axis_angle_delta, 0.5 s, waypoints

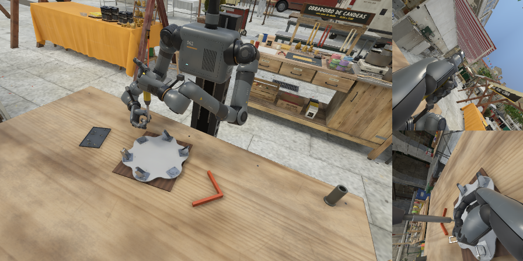R 479 -67 136, -4 100 6, 88 7 -47, 0, tips 18 42 107, 24 52 108, 6 44 68, -13 41 61. L 435 -108 371, -69 -70 16, -72 68 -14, 0, tips 70 -93 79, 24 -38 71, 6 -37 70, -13 -34 66. Camera 1036 405 690, -72 -30 -63, -46 88 11

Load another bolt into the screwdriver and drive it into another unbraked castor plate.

right position: 0.0 0.0 -0.4; rotation: 0.09 -0.97 0.25 0.1; thumb: 0.1 0.6 -0.2; index: 0.0 -0.6 -0.2; middle: 0.0 0.0 -0.1; ring: 0.0 0.0 -0.2
left position: -0.1 0.0 0.1; rotation: 0.27 -0.96 0.07 0.2; thumb: -0.3 -0.1 0.0; index: 0.0 -0.1 -0.4; middle: 0.0 -0.3 -0.6; ring: 0.0 -0.3 -0.4
